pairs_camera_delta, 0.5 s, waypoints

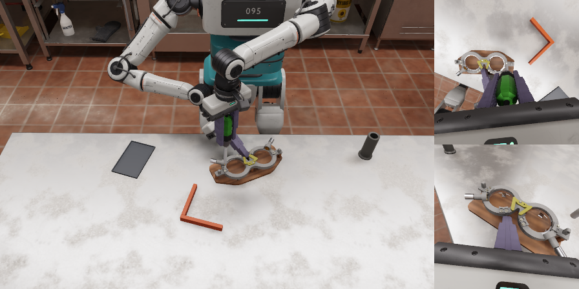R 96 35 1261, 60 78 16, -62 59 -53, 0. L 26 -20 1071, 0 67 74, -82 42 -38, 33. Base. Camera 984, 0 -67 -74

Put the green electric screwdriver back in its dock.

R: position x=-3 y=+5 z=+8 rotation rx=+1.5 ry=-0.8 rz=+1.2 | L: position x=+19 y=-5 z=+1 rotation rx=+0.0 ry=+1.9 rz=+2.4 grip=-23 | base forward=+0 left=+0 turn_left=+0.0
